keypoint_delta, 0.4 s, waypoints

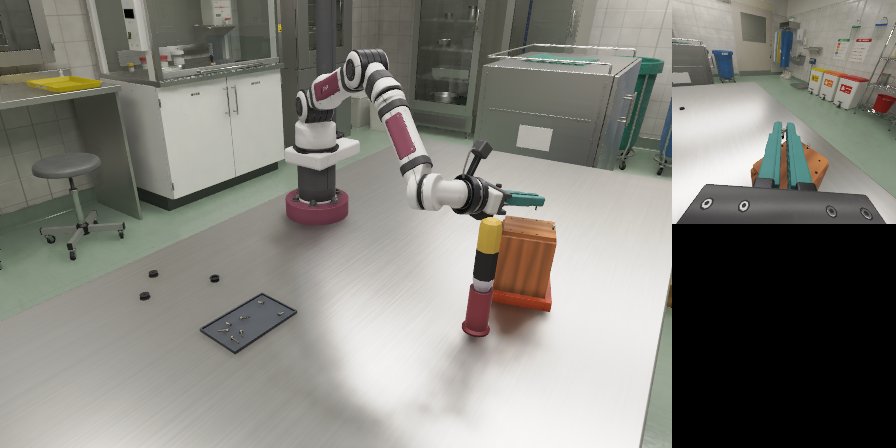R 369 340 823, 91 21 37, 37 1 -93, 6. Camera 530, 0 43 90, 100 0 0

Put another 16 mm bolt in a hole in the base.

R505517501503498494498498505
